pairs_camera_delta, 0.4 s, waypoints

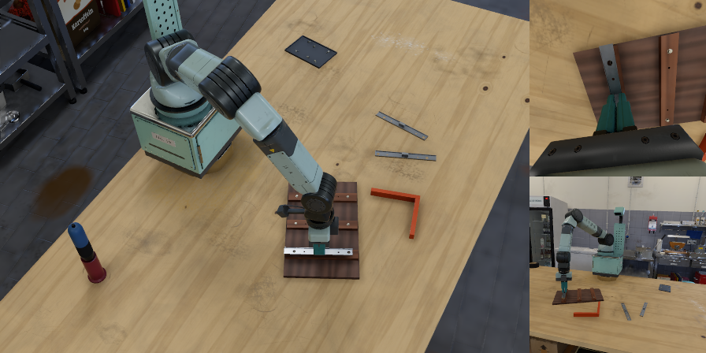R 137 179 1687, 6 64 77, 6 -77 64, 7. Camera 1465, -6 -64 -77

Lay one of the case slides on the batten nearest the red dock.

position x=+1 y=+1 z=+4 rotation rx=+0.0 ry=+0.2 rz=+0.2 grip=-2
